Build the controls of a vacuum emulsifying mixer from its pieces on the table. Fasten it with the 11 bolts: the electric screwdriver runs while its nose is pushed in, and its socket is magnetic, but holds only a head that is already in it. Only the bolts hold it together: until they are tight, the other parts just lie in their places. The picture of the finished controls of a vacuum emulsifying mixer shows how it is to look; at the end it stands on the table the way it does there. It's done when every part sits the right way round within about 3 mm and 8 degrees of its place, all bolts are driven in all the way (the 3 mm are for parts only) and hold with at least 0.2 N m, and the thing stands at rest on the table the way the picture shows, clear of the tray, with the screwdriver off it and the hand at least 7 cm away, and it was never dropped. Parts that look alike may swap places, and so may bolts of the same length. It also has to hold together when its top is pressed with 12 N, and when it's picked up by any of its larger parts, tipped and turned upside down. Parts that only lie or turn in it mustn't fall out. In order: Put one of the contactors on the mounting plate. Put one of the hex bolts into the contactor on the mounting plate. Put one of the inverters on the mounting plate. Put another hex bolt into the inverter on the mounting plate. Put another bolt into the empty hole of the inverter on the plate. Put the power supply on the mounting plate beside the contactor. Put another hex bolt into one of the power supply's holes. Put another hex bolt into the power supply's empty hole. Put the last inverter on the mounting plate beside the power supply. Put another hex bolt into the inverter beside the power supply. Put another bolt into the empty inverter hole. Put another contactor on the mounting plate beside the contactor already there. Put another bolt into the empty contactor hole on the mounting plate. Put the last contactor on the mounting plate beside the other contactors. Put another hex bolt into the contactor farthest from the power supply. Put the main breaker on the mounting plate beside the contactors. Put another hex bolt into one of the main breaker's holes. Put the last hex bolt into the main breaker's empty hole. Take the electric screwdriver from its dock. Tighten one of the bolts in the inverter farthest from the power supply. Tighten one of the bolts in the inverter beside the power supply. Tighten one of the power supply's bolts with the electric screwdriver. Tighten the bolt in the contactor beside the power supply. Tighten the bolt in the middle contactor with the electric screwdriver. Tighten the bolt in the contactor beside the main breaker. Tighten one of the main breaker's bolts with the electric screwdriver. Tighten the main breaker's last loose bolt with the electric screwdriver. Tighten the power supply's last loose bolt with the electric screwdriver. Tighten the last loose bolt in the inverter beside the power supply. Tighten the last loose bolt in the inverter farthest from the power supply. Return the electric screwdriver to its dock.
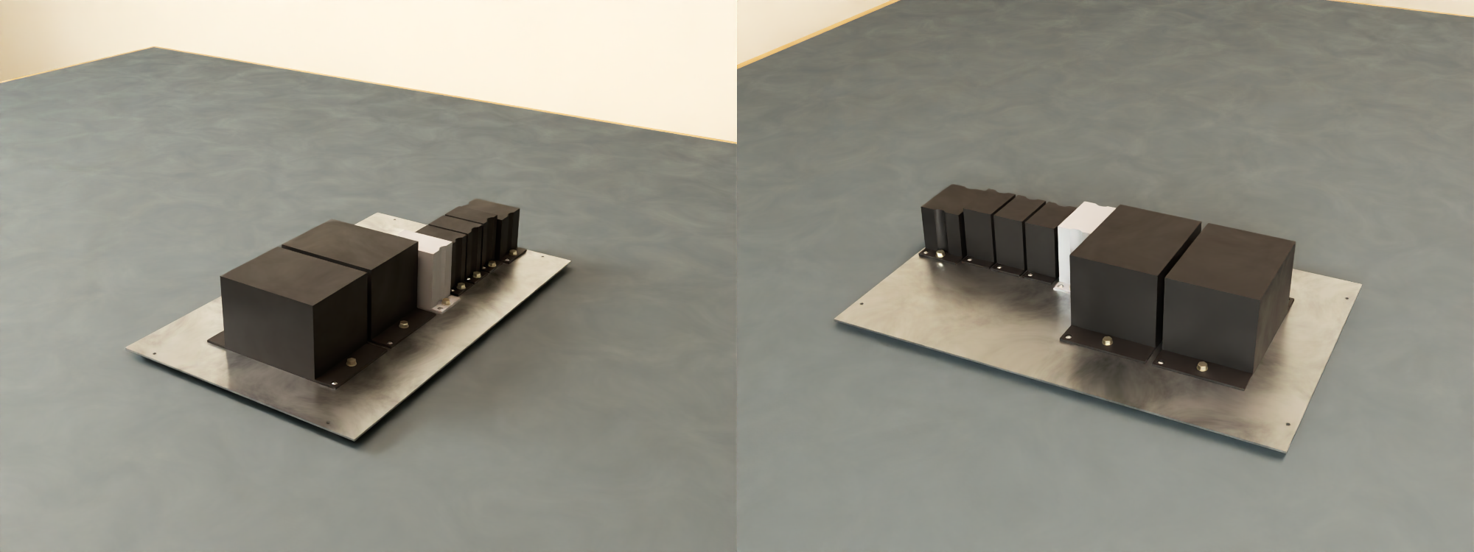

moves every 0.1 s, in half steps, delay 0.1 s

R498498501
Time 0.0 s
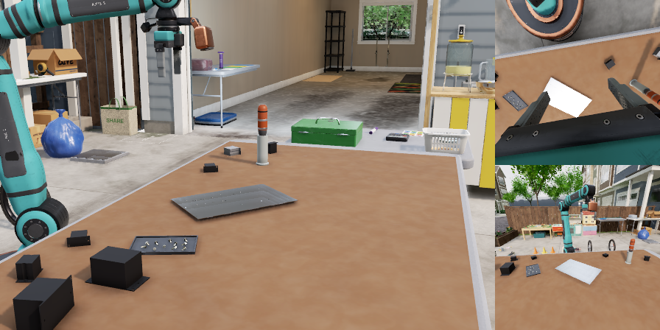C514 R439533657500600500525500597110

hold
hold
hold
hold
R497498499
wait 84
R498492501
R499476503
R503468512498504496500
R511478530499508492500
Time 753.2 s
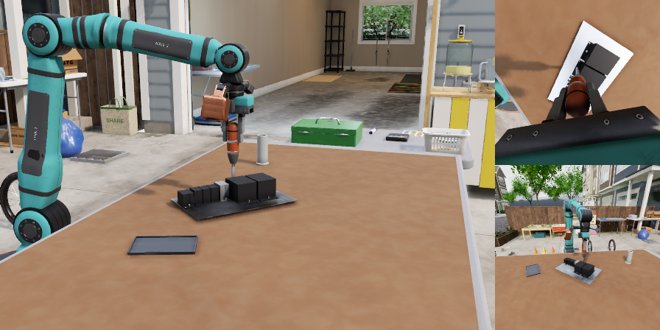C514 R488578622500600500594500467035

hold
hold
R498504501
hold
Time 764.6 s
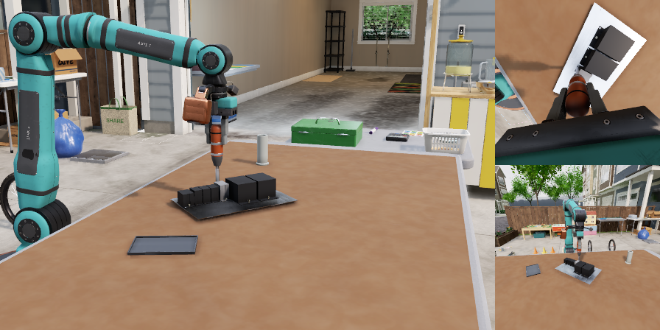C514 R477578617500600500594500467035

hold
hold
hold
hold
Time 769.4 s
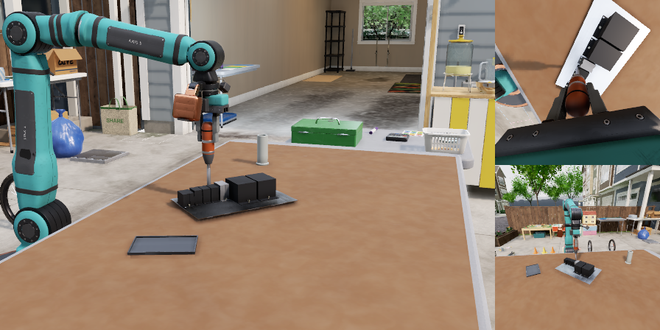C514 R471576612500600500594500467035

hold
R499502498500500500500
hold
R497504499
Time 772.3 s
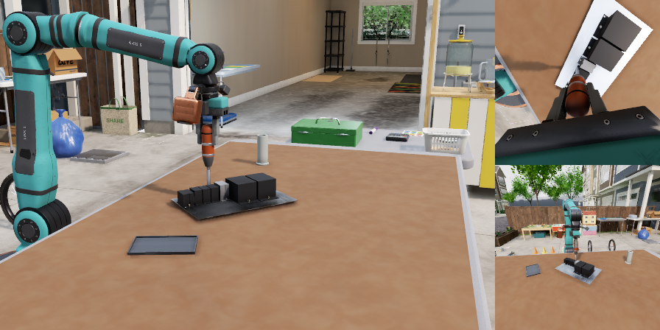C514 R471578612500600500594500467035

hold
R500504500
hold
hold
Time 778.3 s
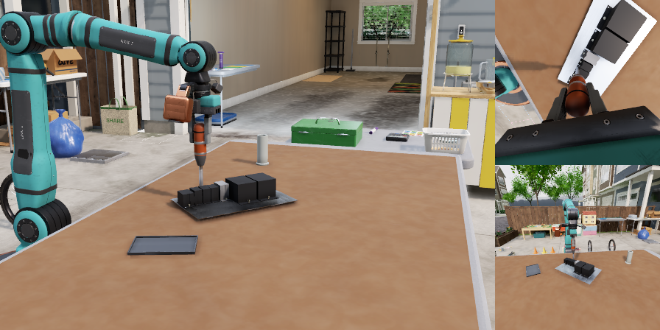C514 R466576609500600500594500467035

R498502501
hold
R498504501
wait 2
R498504501
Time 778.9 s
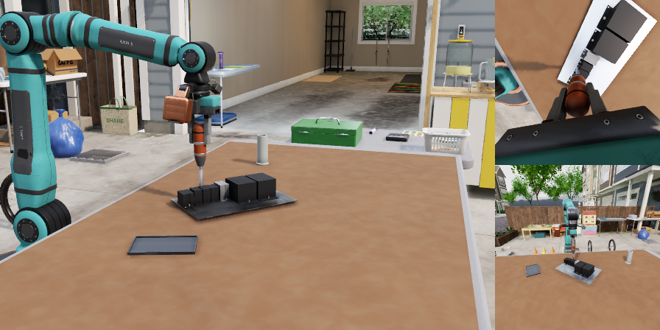C514 R465576609500600500594500467035

hold
hold
R498504501
hold
hold
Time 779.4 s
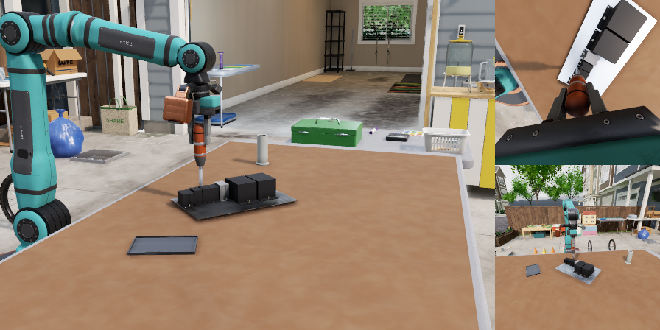C514 R465577609501600500594499467035

hold
R497506499
hold
hold
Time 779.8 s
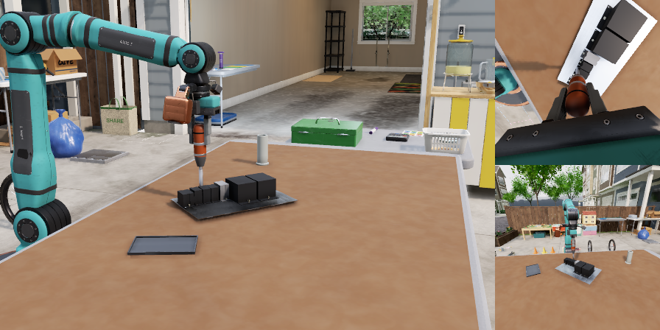C514 R465577609501600500594499467035

R498506501
hold
hold
R498506501
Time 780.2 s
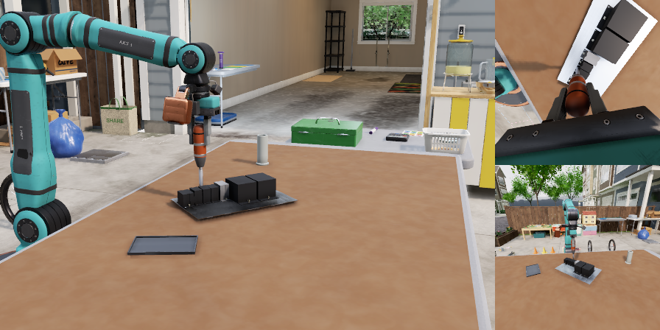C514 R465577609501600500594499467035

hold
R498508501
hold
hold
hold
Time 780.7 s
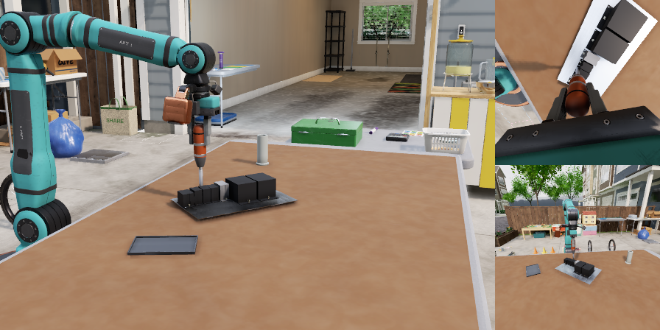C514 R465577609501600500594499467035

R497508499
hold
hold
hold
R498510501
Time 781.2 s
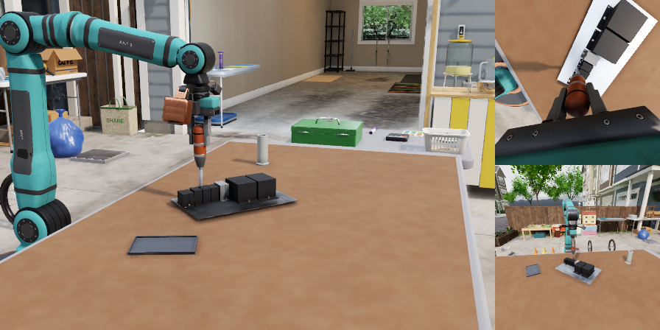C514 R465577609501600500594499467035

hold
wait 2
R498512501
hold
hold
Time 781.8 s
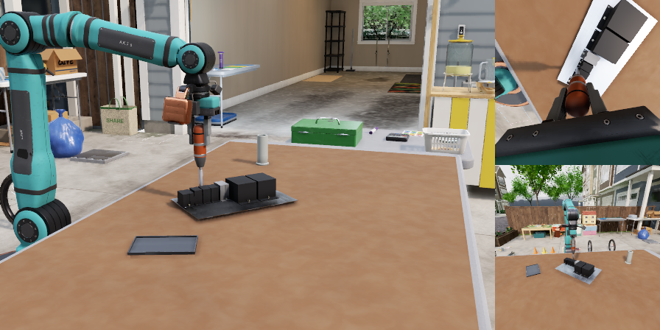C514 R465577609501600500594499467035

R497512499
hold
hold
hold
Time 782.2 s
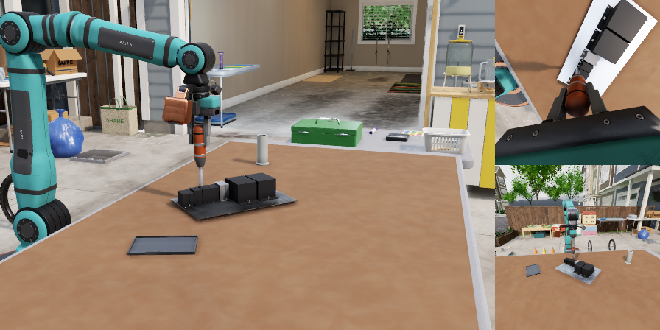C514 R465577609501600500594499467035

hold
hold
hold
hold
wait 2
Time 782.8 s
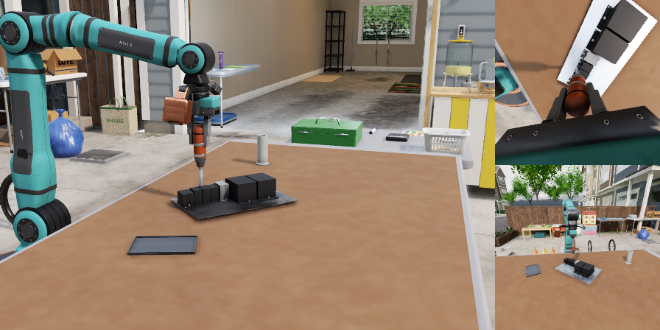C514 R465577609501600500594499467035

R497510499
R497506499
R497502499
R497498499
R496496500
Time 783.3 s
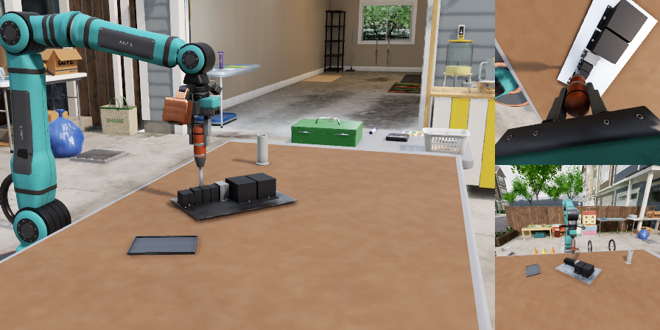C514 R465577609501600501594499467035

R496496500
hold
hold
hold
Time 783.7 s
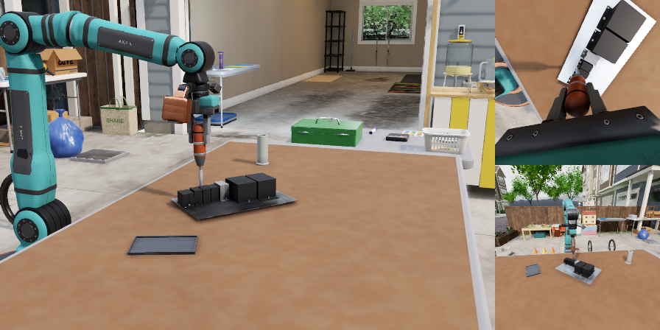C514 R465576609501600500594499467035

hold
R497502499
hold
R498504501
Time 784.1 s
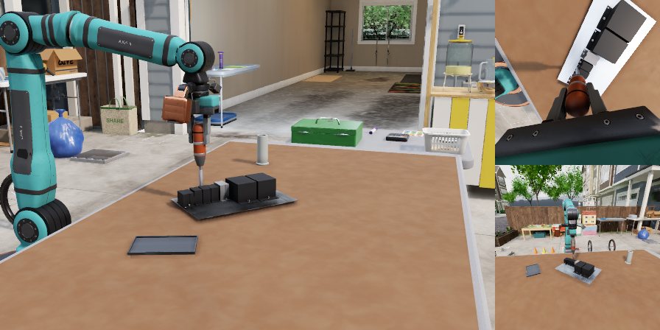C514 R465576609501600501594499467035

R498504501
hold
R497504499
hold
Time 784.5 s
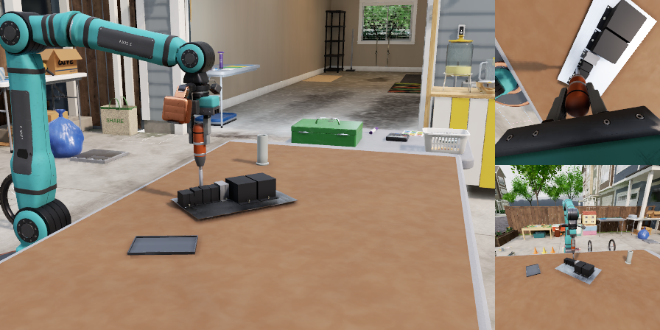C514 R465576609501600500594499467035

hold
R498504501
hold
hold
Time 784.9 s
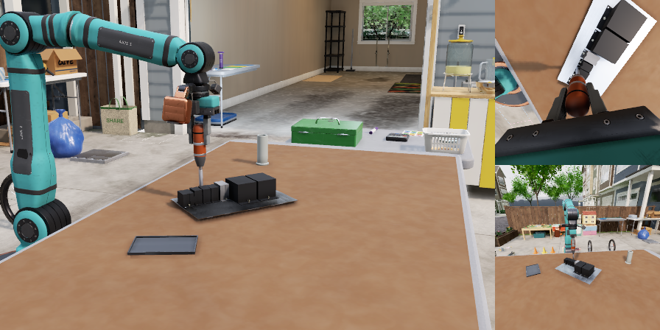C514 R465577609501600500594499467035

R500504500
R500506500
hold
R498506501
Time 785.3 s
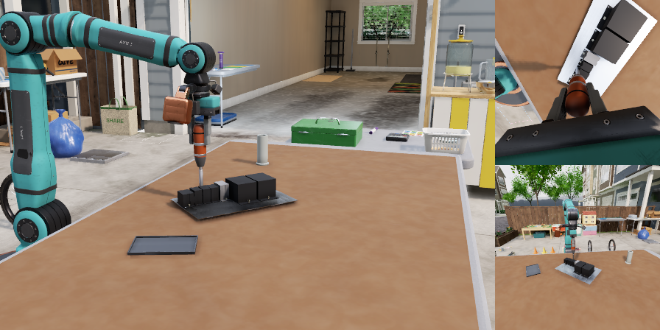C514 R465577609501600500594500467035

R498506501
hold
hold
R497506499
hold
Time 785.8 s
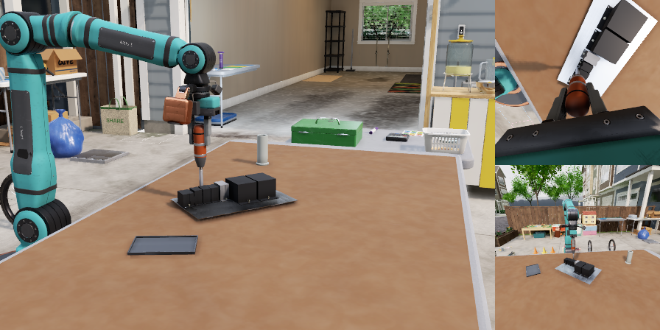C514 R465577609501600500594499467035

hold
R498508501
hold
hold
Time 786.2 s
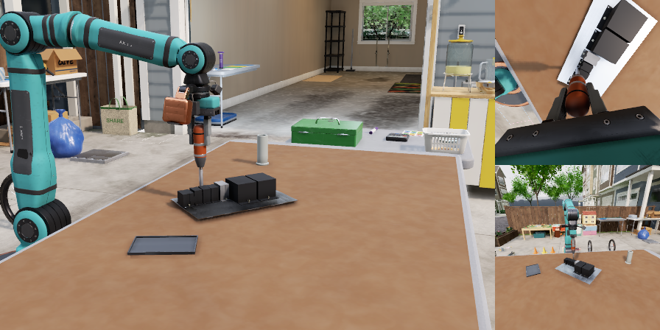C514 R465577609501600500594499467035

hold
hold
R498510501
hold
hold
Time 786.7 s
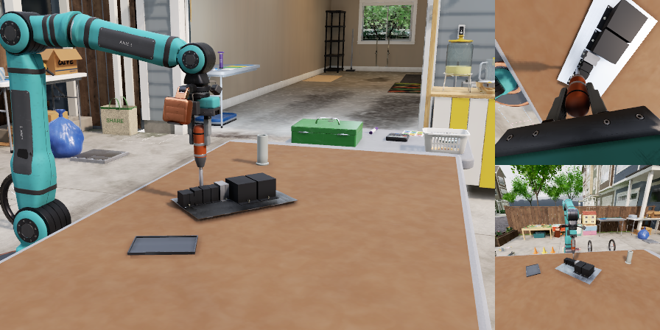C514 R465577609501600500594499467035

hold
hold
R497512499
hold
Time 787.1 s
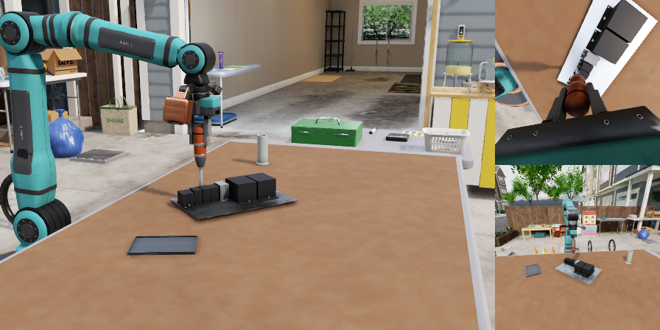C514 R465577609501600500594499467035

hold
hold
R498512501
hold
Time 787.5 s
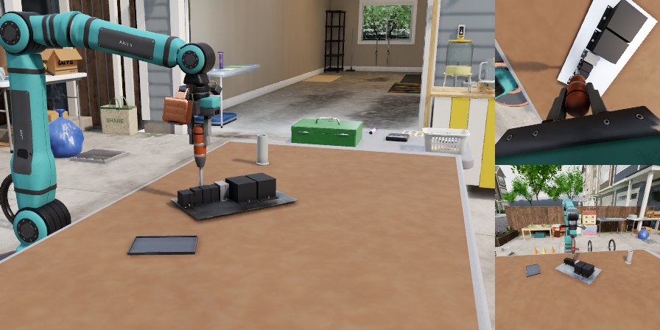C514 R465577609501600500594499467035

hold
hold
hold
hold
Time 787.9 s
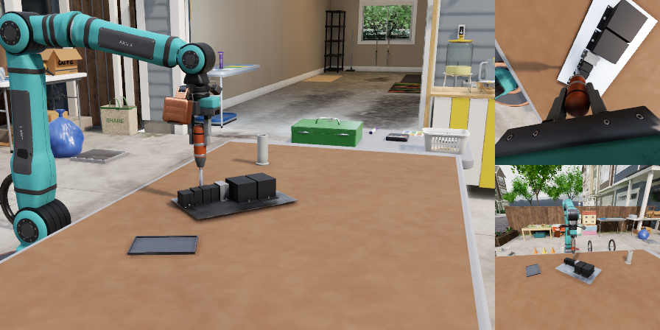C514 R465577609501600500594499467035

hold
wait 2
R497510499
R496506500
R496502500
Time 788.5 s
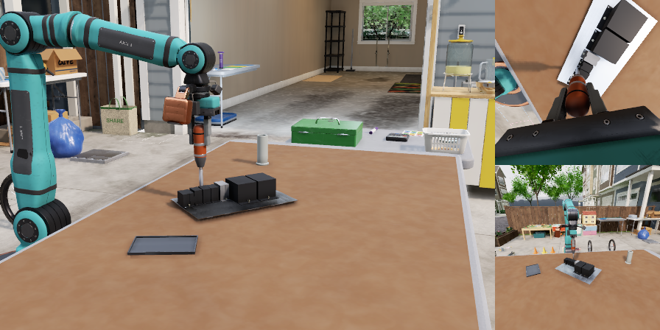C514 R465577609501600500594499467035

R495498498
R495496498
R493496499
hold
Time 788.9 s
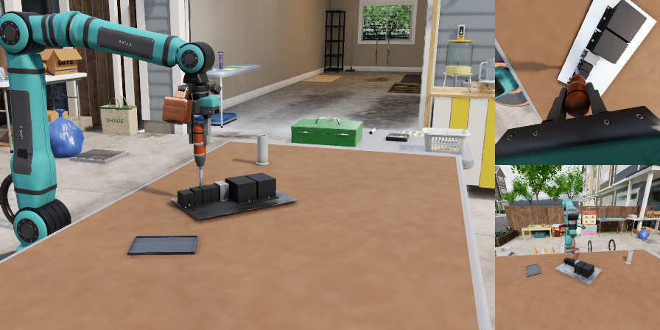C514 R465576609502600501594499467035

hold
hold
R497502499
R498502501
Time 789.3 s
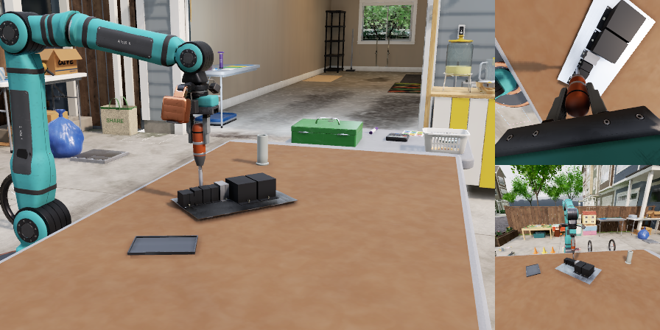C514 R465576609502600500594498467035

hold
R498504501
hold
hold
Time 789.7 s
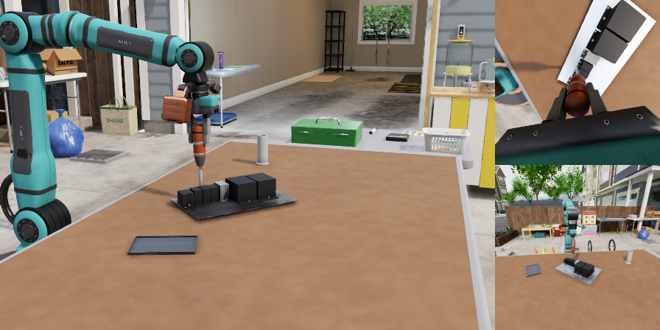C514 R465576609502600500594499467035

R498504501
hold
R497504499
hold
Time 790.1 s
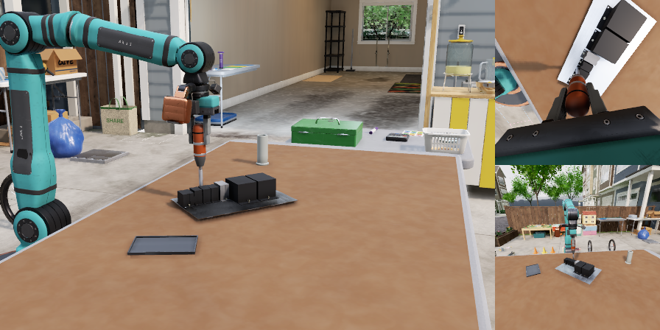C514 R465576609501600500594499467035

R497504499
hold
R500506500
hold
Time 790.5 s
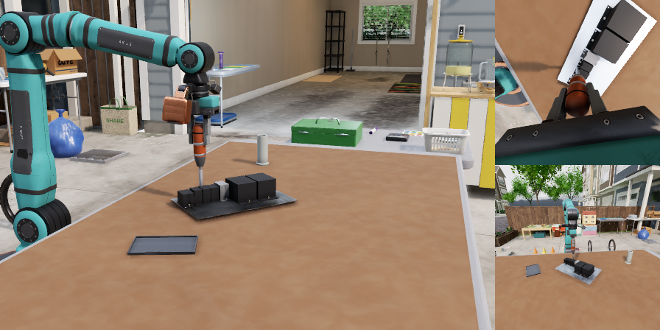C514 R465577609501600500594499467035

R500506500
R498506501
hold
R498506501
hold
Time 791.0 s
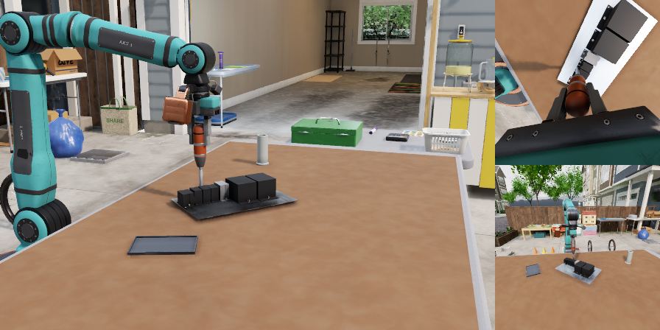C514 R465577609501600500594499467035

R498508501
hold
hold
hold
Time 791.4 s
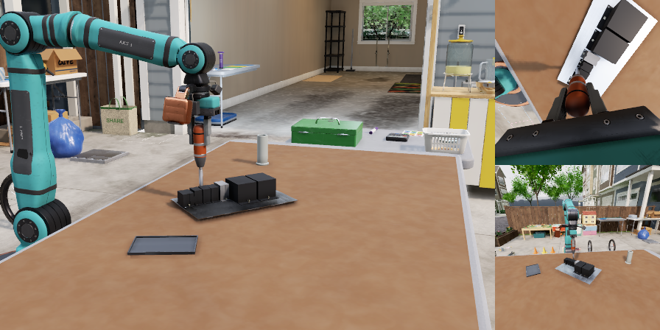C514 R465577609501600500594499467035

hold
hold
hold
hold
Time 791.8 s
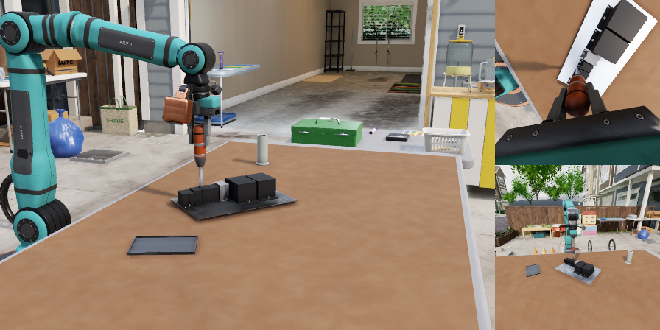C514 R465577609501600500594499467035

R497510499
hold
hold
hold
hold
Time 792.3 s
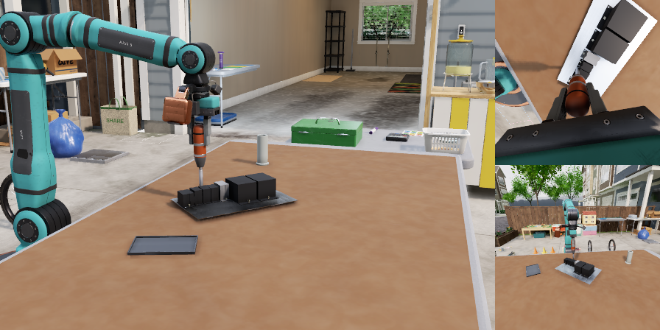C514 R465577609501600500594499467035

hold
R498512501
hold
hold
hold
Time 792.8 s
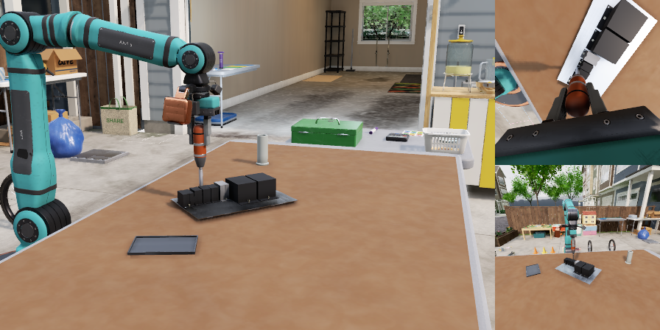C514 R465577609501600500594499467035

hold
hold
hold
hold
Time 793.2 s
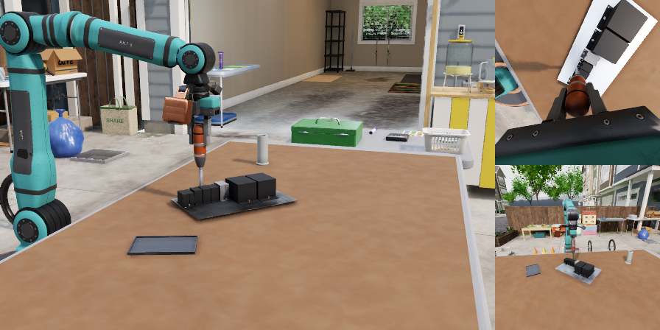C514 R465577609501600500594499467035

hold
hold
hold
hold
R497508499
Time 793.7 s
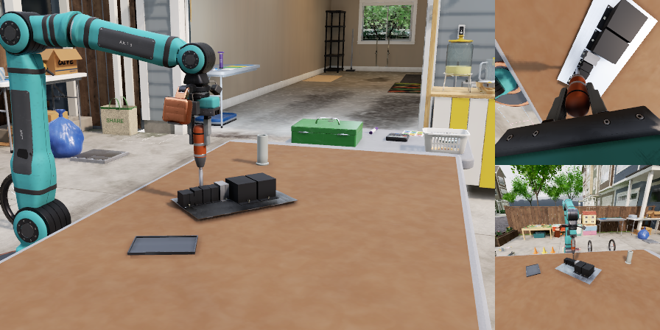C514 R465577609501600500594499467035

R497506499
R496502500
R496498500
R495496498
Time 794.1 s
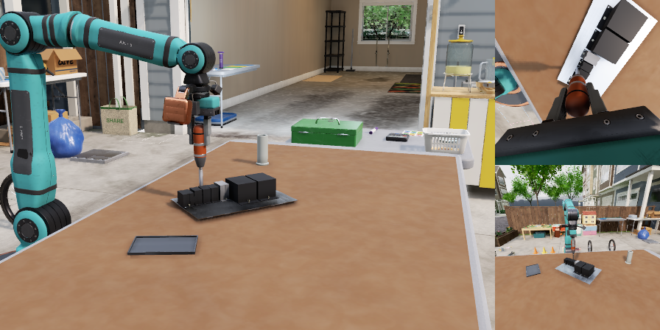C514 R465577609501600500594499467035

R495496498
hold
R496500500
hold
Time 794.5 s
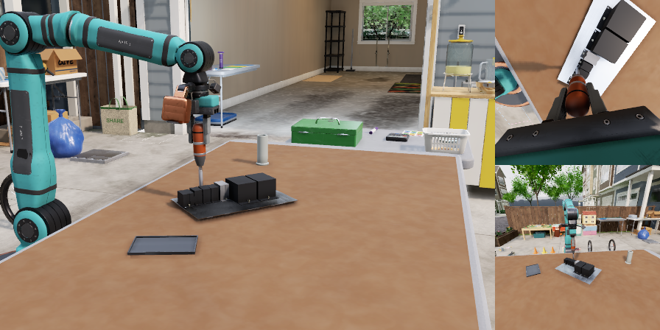C514 R465576609502600501594499467035

hold
R498502501
hold
R500504500
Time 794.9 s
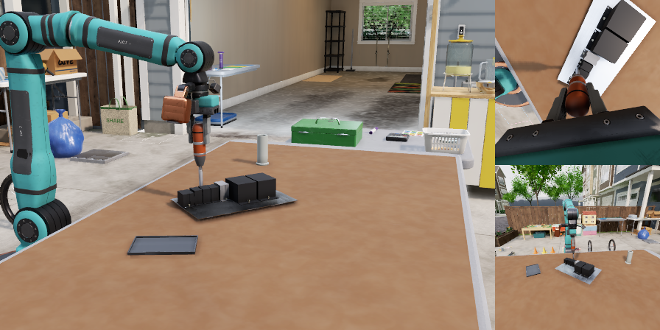C514 R465576609501600500594499467035

hold
hold
R498504501
hold
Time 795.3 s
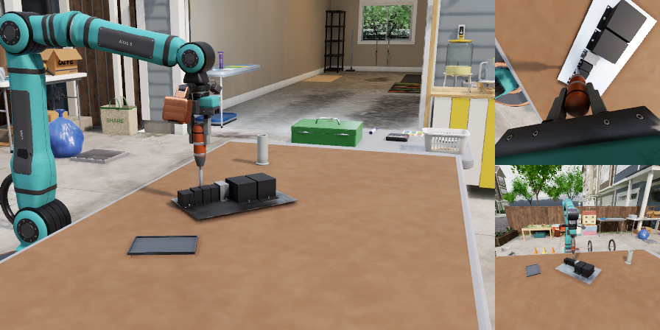C514 R465576609501600500594499467035

hold
R497504499
hold
hold
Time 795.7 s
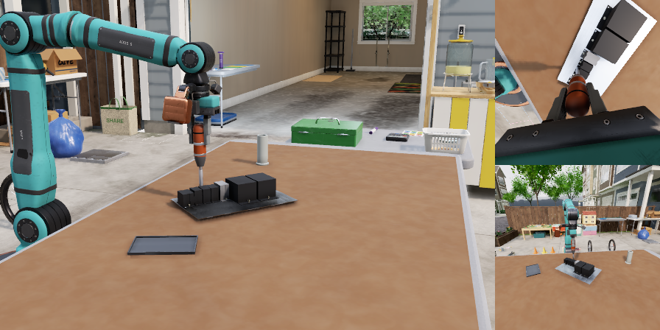C514 R465577609501600500594499467035

R498504501
R500506500
hold
R498506501
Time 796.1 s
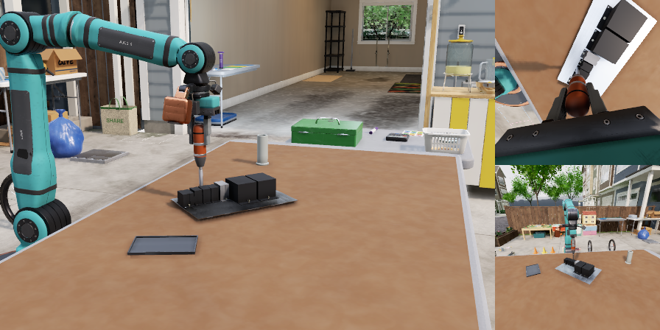C514 R465577609501600500594500467035

R498506501
hold
R498506501
hold
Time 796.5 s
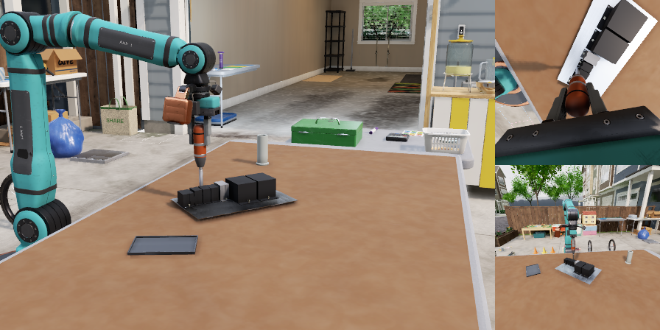C514 R465577609501600500594499467035

hold
R497506499
hold
R497508499
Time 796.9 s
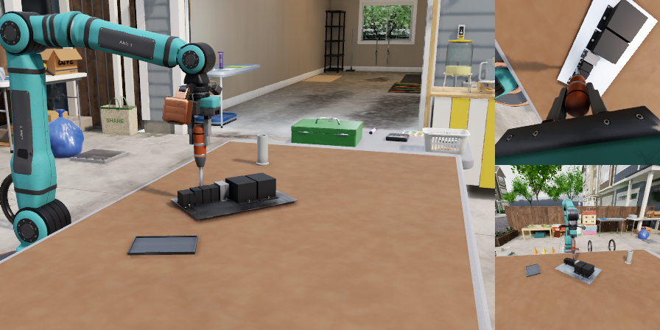C514 R465577609501600500594499467035

hold
hold
hold
R498510501
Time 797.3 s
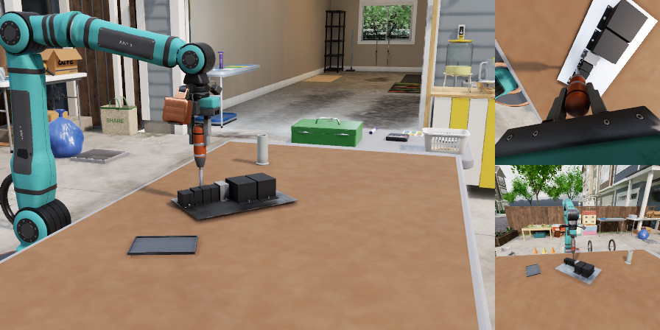C514 R465577609501600500594499467035

hold
hold
hold
hold
hold
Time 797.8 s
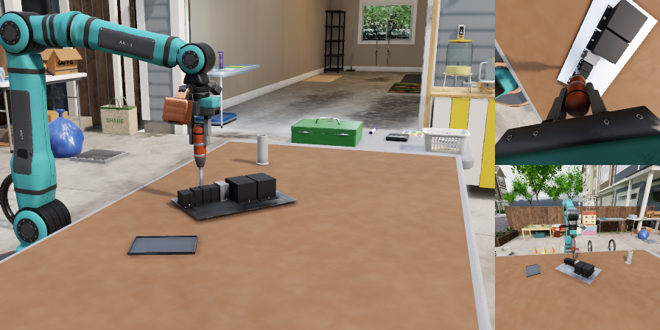C514 R465577609501600500594499467035

hold
R498512501
hold
R497512499
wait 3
